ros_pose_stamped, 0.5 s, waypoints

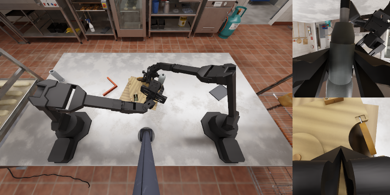R 401 29 809, 4 58 -82, 100 -7 0, 0. L 265 -81 945, 86 -48 -20, 50 86 8, 29. Head 0 60. Camera -93 0 1412, 50 0 -87, 0 -100 0
right_pose: {position: {x: 0.4013, y: 0.0287, z: 0.8091}, orientation: {x: -0.697, y: -0.649, z: -0.221, w: 0.208}}
right_gripper: {position: 0.0000}
left_pose: {position: {x: 0.2645, y: -0.0812, z: 0.9453}, orientation: {x: 0.227, y: 0.739, z: -0.134, w: 0.620}}
left_gripper: {position: 0.0293}
head: {pan: 0.001, tilt: 1.046}

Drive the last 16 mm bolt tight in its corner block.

right_pose: {position: {x: 0.4012, y: 0.0286, z: 0.8092}, orientation: {x: -0.695, y: -0.652, z: -0.218, w: 0.207}}
left_pose: {position: {x: 0.2646, y: -0.0832, z: 0.9577}, orientation: {x: 0.254, y: 0.737, z: -0.150, w: 0.608}}
left_gripper: {position: 0.0193}
